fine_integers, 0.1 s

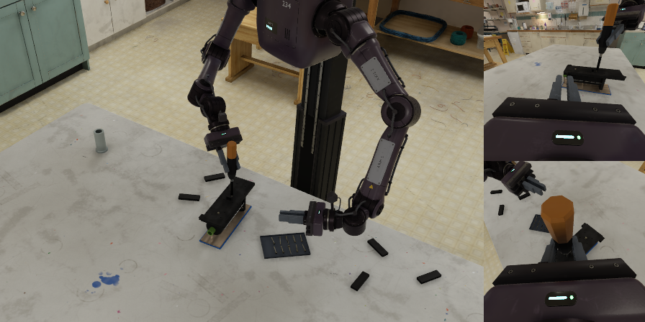R 425 132 212, 20 74 -64, 96 -26 0, 28. L 414 368 167, 63 -77 -10, -77 -63 -10, 10. Base. Camera 1302 1258 1332, -50 -62 -61, -78 62 1
42541,13164,21160,-19490,-14898,-9170,2771,41398,36762,16724,17741,-9501,16881,993,0,0,0

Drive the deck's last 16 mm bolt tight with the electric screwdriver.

42473,13013,20792,-19572,-14959,-9048,0,41428,36765,16713,17748,-9501,16897,997,2,-8,-5
